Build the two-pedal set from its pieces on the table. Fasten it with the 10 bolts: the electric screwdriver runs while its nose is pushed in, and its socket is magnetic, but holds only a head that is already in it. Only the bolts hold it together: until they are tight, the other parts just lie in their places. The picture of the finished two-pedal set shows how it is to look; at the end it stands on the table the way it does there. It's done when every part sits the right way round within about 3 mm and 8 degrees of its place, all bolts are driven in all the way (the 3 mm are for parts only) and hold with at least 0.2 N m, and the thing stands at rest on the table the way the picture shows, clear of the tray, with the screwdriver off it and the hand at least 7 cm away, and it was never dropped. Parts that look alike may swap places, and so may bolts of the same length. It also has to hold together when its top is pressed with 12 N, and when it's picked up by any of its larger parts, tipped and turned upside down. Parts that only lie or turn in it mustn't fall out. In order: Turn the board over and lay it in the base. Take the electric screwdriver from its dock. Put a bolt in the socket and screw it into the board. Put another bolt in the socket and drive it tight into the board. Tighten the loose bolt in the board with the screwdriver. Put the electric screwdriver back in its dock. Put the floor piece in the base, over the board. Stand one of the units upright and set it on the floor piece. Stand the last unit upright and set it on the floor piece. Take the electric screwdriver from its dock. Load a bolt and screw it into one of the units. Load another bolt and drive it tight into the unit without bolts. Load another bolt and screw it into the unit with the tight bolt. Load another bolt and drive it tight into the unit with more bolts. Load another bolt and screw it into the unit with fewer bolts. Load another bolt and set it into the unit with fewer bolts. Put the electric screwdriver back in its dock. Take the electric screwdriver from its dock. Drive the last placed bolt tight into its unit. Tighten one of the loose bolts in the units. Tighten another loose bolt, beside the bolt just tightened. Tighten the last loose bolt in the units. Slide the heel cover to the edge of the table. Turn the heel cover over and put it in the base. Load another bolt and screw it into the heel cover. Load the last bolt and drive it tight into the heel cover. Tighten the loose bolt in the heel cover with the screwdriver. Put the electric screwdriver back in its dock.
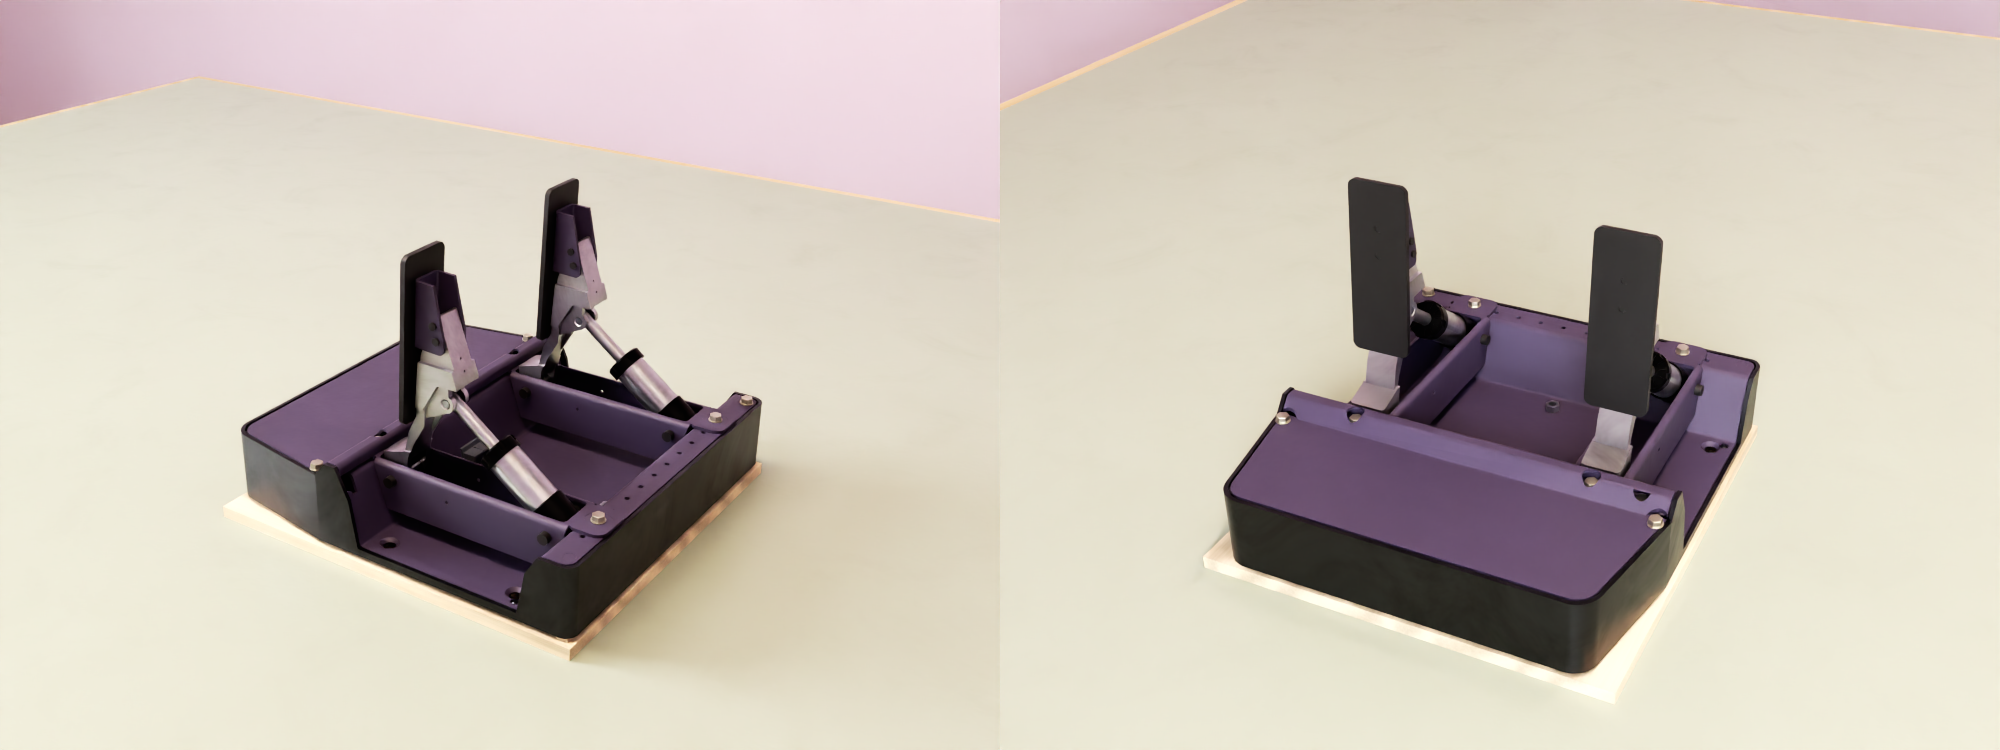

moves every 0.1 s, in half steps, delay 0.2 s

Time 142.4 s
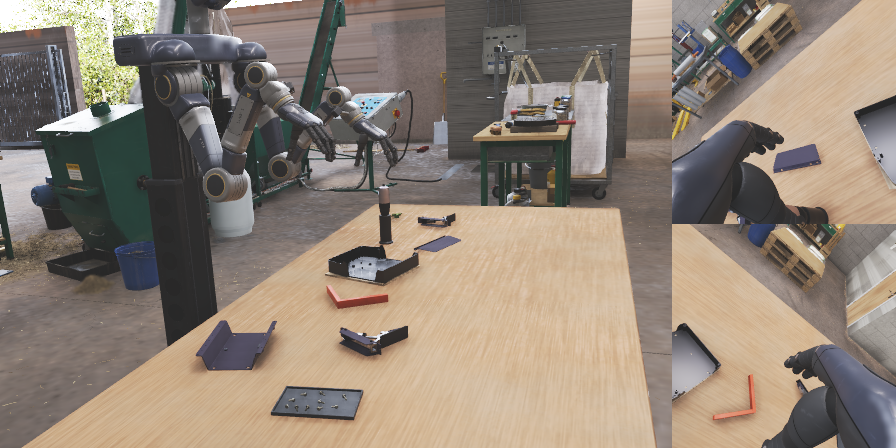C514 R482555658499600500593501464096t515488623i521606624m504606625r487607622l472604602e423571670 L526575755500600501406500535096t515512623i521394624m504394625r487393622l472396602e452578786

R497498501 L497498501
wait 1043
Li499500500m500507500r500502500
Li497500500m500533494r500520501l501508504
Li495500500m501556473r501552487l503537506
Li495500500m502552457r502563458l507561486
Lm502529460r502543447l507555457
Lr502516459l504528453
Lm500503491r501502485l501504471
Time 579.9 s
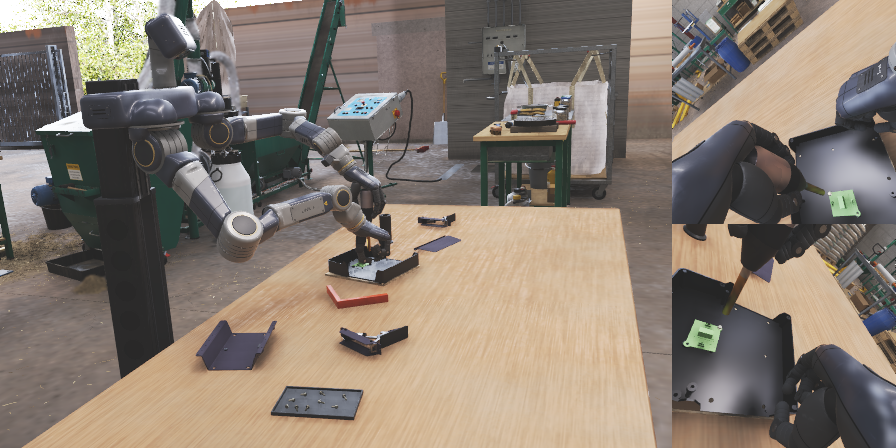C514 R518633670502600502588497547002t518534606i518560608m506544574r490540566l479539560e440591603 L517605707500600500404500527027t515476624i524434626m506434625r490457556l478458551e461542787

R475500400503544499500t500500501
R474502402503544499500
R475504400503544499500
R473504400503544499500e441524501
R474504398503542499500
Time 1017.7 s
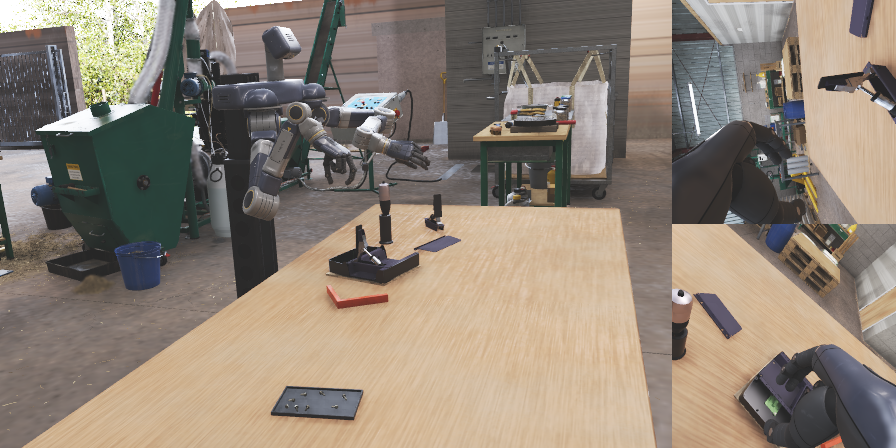C514 R499584736499600501593501464041t515519624i523575625m506575625r490540567l479539560e436599738 L572594842571557541442514581049t515485624i523422625m506421625r490460565l479461560e543558917

Le460582499
Le458580494
Le453578490
Le450574485
Le448570480
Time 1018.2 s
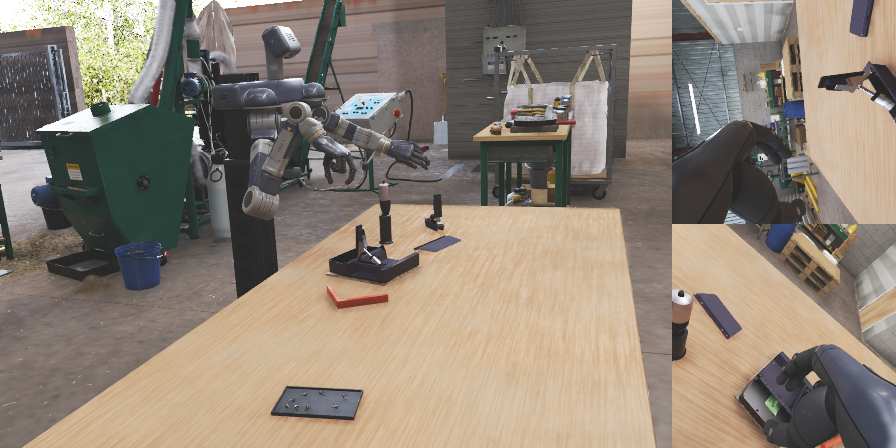C514 R499584737499600500593501464041t515519624i523575625m506575625r490540567l479539560e436599739 L573594843571557541442514580049t515485624i523422625m506421625r490460566l479461560e531585918

Le445568475
Le442562472
Le442558467
Le441552463
L499498508498498499500t500497500i500503500m500504500e443544463
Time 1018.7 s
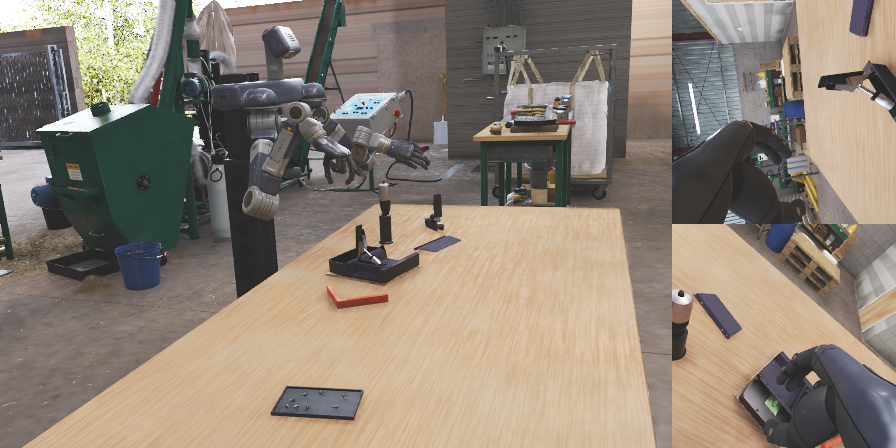C514 R499584737499600500593501464041t515519624i523575625m506575625r490540567l479539560e436599739 L572593843571557541442514580049t515485624i523422625m506421625r490460566l479461560e519599912

L499486540493488502500t500493500m500503500l500500499
L497476577487476506500t501482497i500508499m500508498r500500497l500500497
L496476596482470509500t502473494i499513498m500512497
L498484599480470510500t500504500i500499500m500500501r500500501l500500501
L501488602480470510500r500500502l500500502
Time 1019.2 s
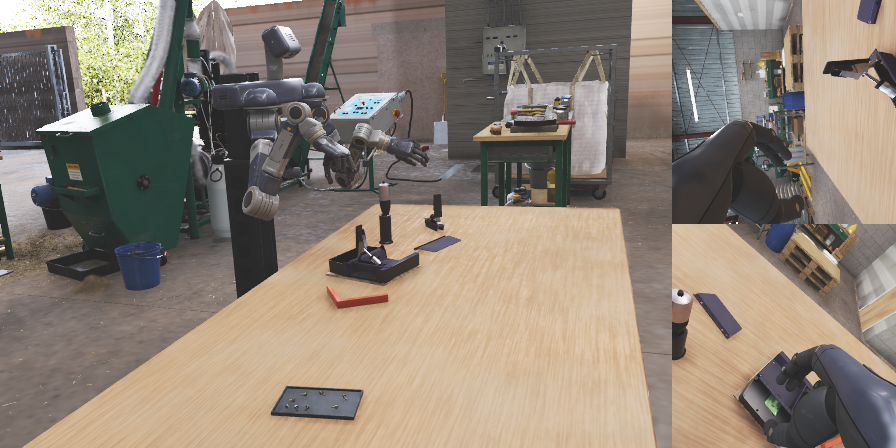C514 R499584736499600501593501464041t515519624i523575625m506575625r490540567l479539560e436599739 L572591851566560545435516574038t515478624i523425625m506425625r490460565l479460559e506609907

L502486604482468511500m500493502
L502488604481468512500
L503488602479468512500
L502488604480468510500
L502488604480468510500e502488526
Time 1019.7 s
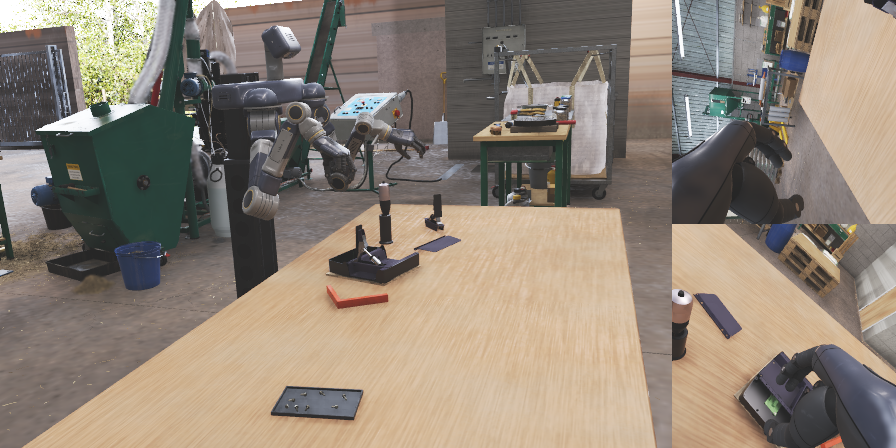C514 R499584736499600501593501464041t515519624i523575625m506575625r490540567l479539560e436599739 L571588879546575548415521549041t515481624i523425625m506425625r490460566l478460559e499611910

L500494604478470509500
L500498604477470507500
L500502604477472507500
L498504603475472506500e493494525
L498506603475472504500
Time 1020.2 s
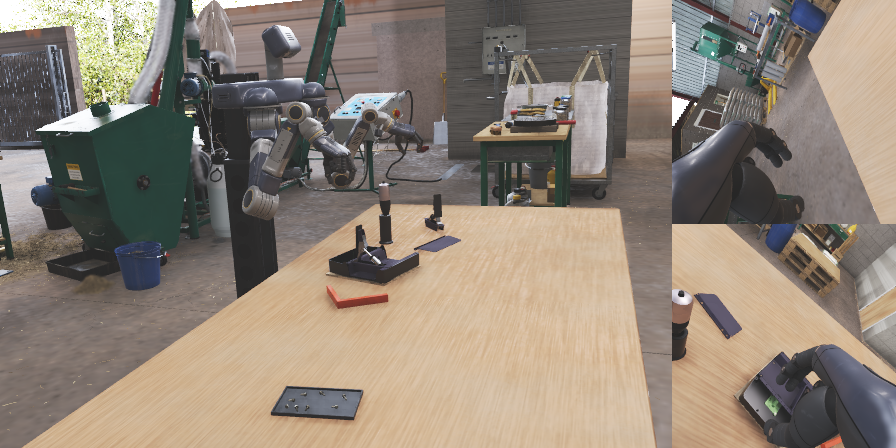C514 R499584737499600500593501464041t515519624i523575625m506575625r490540567l479539560e436599739 L571587907525588541404520518042t515482624i523424625m506425625r490460566l478460559e497609915

L498508603475472504500
L498510605473472504500
L498510605474472502500
L498512603474472502500
L498516603476474502500e498482529
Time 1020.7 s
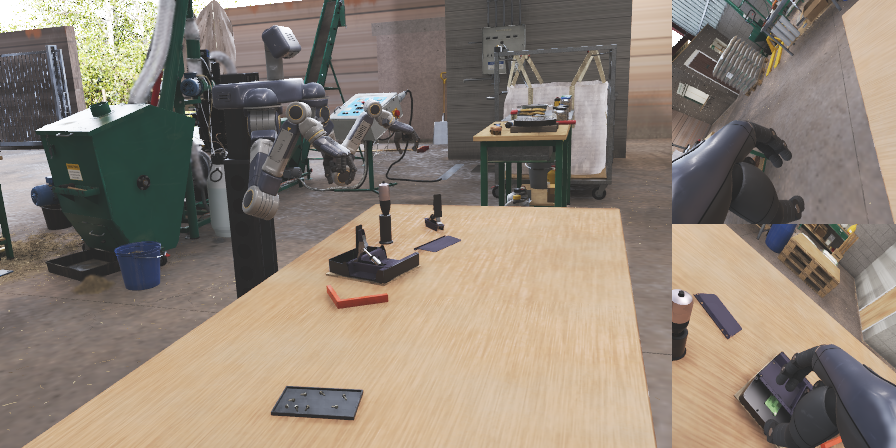C514 R499584737499600500593501464041t515519624i523575625m506575625r490540567l479539560e436599739 L570589934512597522402515487042t515482624i523424625m506425625r490460566l478460559e496607921

L497524601477474500500
L496534598475474498500
L495544594476476496500
L494550591479476495500
L495552587479476493500
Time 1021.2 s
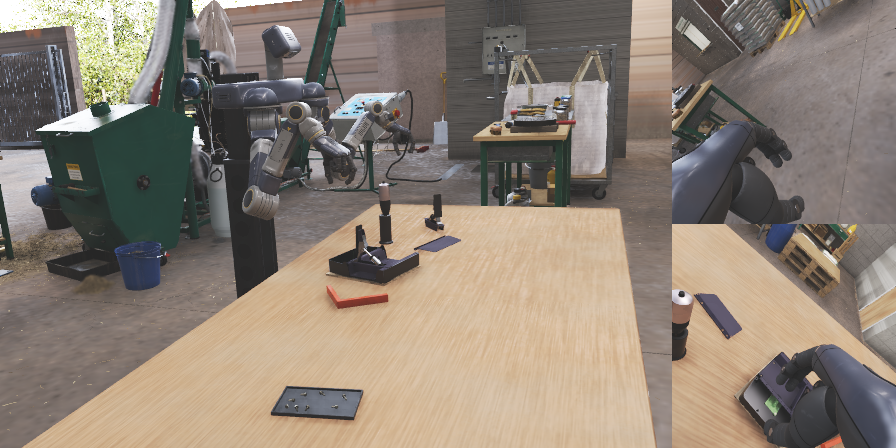C514 R499584737499600500593501464041t515519624i523575625m506575625r490540567l479539560e436599739 L569597963509600498409507458042t515482624i523424625m506425625r490460566l478460559e495603928

L495554587480476491500
L493554587480478491500
L492552584482478492500
L495542570485482495500
L496530549489486496500
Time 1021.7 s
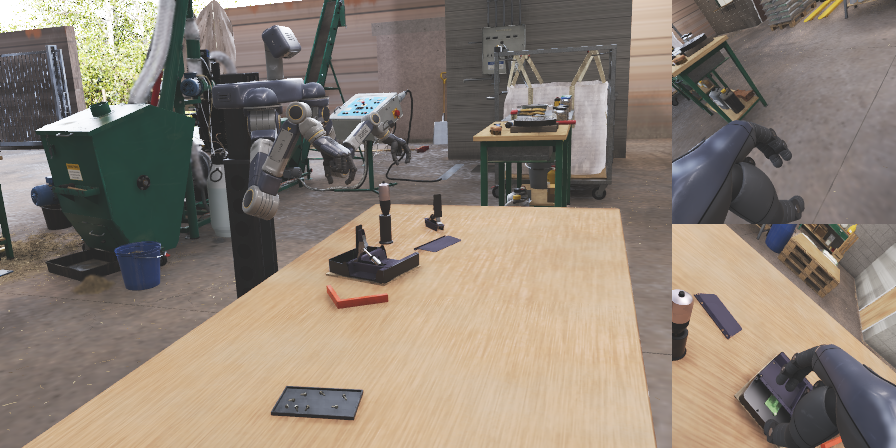C514 R499584737499600500593501464041t515519624i523575625m506575625r490540567l479539560e436599739 L568611987518596480421502439042t515482624i523424625m506425625r490460566l478460559e495600931

L495514526
L497504508
hold
hold
hold
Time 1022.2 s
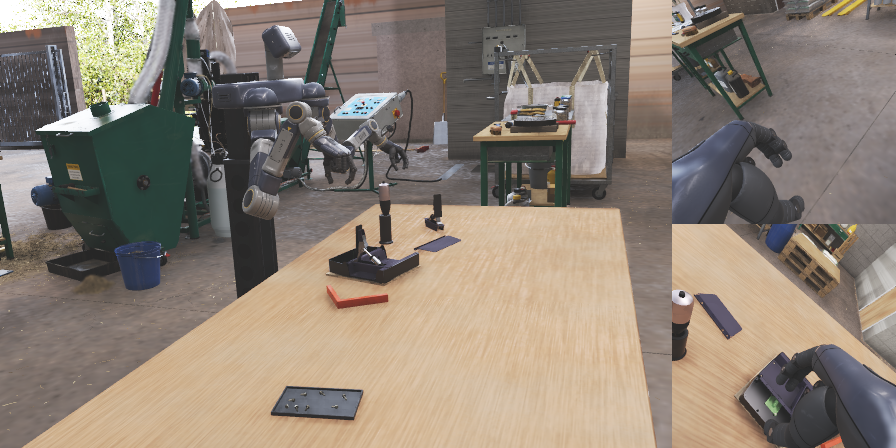C514 R499584737499600500593501464041t515519624i523575625m506575625r490540567l479539560e436599739 L568617996522594475426499432042t515482624i523424625m506425625r490460566l478460559e496598934

hold
hold
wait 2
B500494497
B501482491
B502467483
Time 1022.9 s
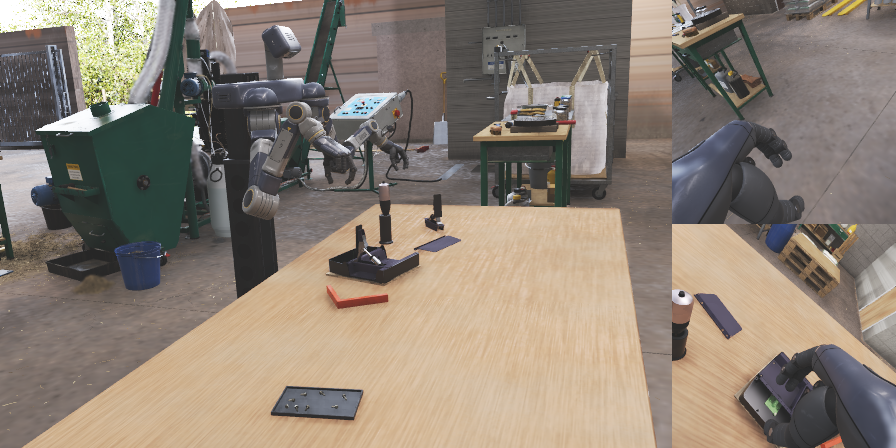C514 R498584736499600500593501464041t515519624i523575625m506575625r490540567l479539560e435599738 L568618995522594475426499433042t515482624i523424625m506425625r490460566l478460559e496598932

L495488490501500498500 B503454476
L495490490 B503446472
B503444472
B502448474
B502457478
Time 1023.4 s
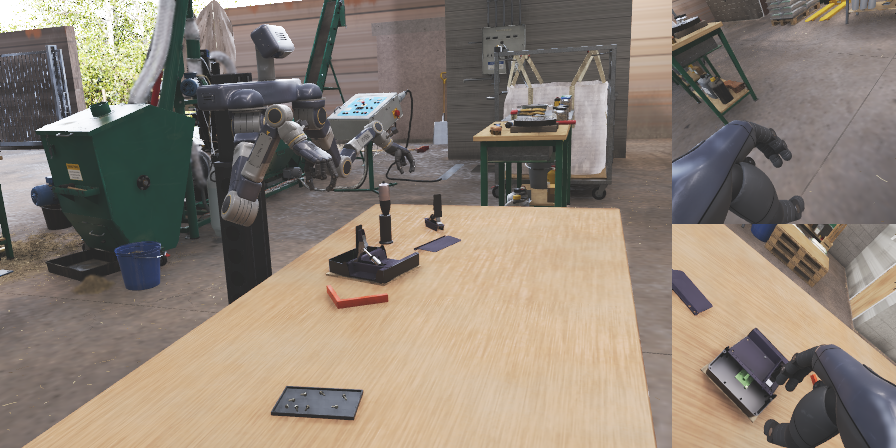C514 R482585710499600501590501457041t515519624i523575625m506575625r490540567l479539560e422599721 L572617963521594473421500439042t515482624i523424625m506425625r490460566l478460559e496599911

B501471484
B501486492
B502491495
B504482490
B507467482
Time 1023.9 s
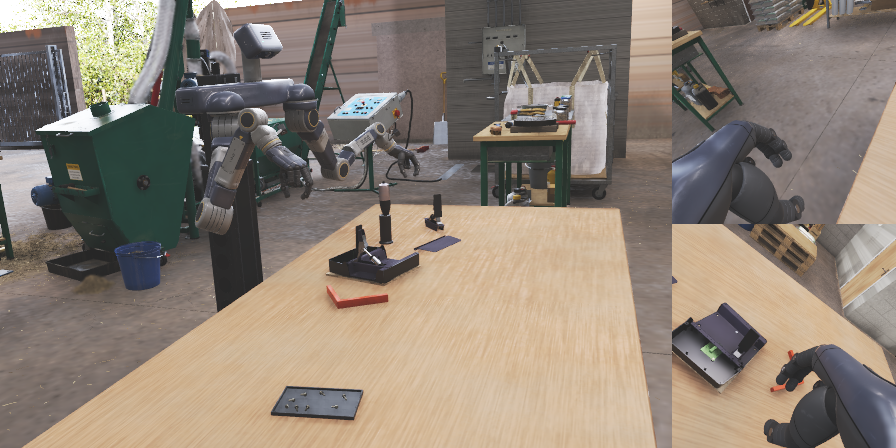C514 R468584692500600501587501452041t515519624i523575625m506575625r490540567l479539560e407599704 L573616939519594472418500443042t515482624i523424625m506425625r490460566l478460559e494598888

B509455475
B510447471
B510445470
B509450473
B508461479
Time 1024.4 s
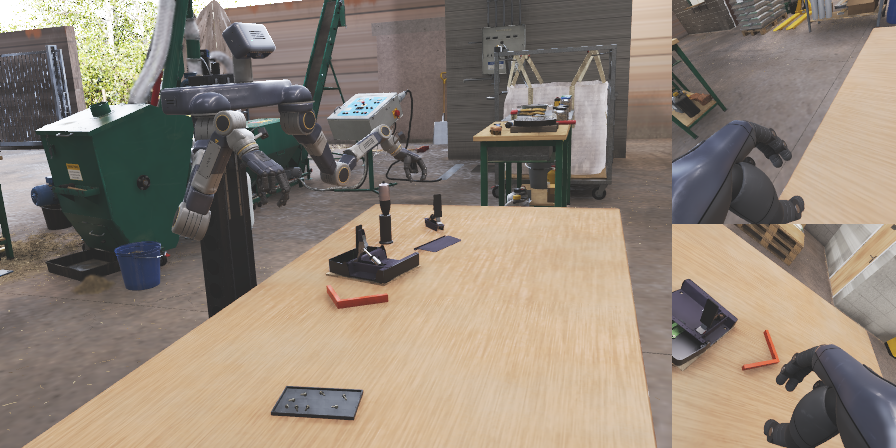C514 R449585664499600501582501443041t515519624i523575625m506575625r490540567l479539560e388599682 L577616900516594471412500452042t515482624i523424625m506425625r490460566l478460559e493599857

B505475486
B502489493
B503491494
B508480489
B513465481
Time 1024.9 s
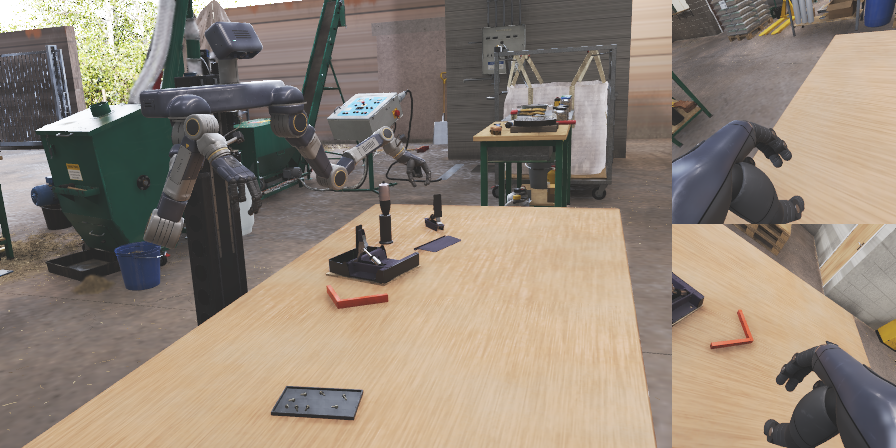C514 R438584652500600501580501440041t515519624i523575625m506575625r490540567l479539560e379599672 L577617881515594470410500456042t515482624i523424625m506425625r490460566l478460559e491598842

B516453474
B518447471
B518447471
B516454475
B512465480
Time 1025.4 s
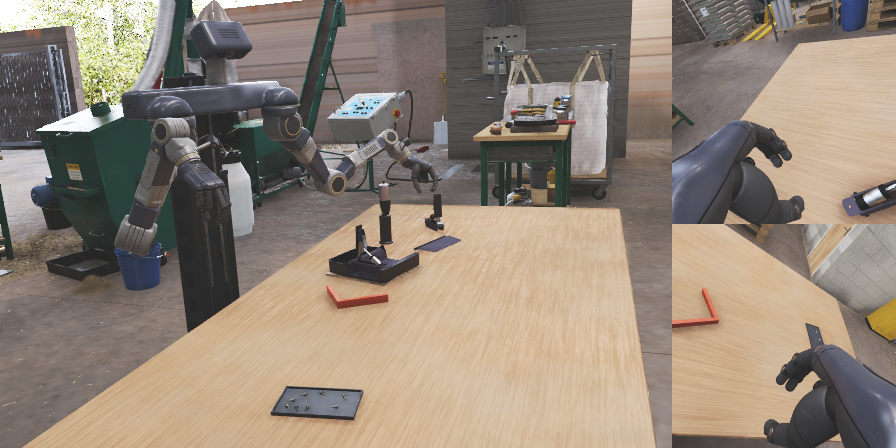C514 R417585624500600501573501432041t515519624i523575625m506575625r490540567l479539560e360599651 L578616839512594469406500465042t515482624i523424625m506425625r490460566l478460559e488599809

B508478488
hold
hold
hold
hold
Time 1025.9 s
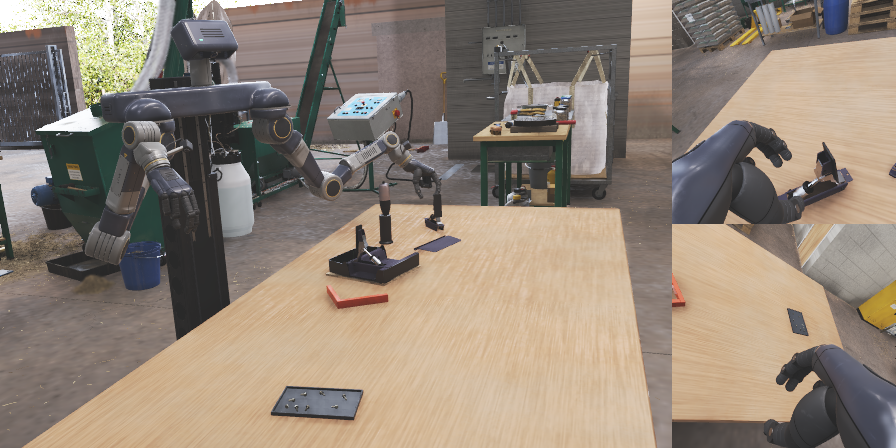C514 R408584614500600501571501429041t515519624i523575625m506575625r490540567l479539560e352599642 L577617822511594468405500468042t515482624i523424625m506425625r490460566l478460559e486598795

hold
hold
hold
hold
hold
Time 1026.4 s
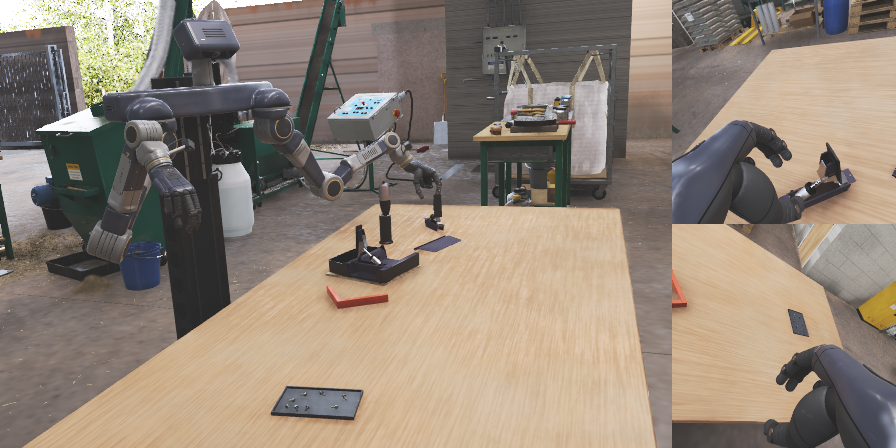C514 R408584614499600501571501429041t515519624i523575625m506575625r490540567l479539560e352599642 L577617822510594468405500468042t515482624i523424625m506425625r490460566l478460559e486598795

hold
hold
hold
hold
hold
hold
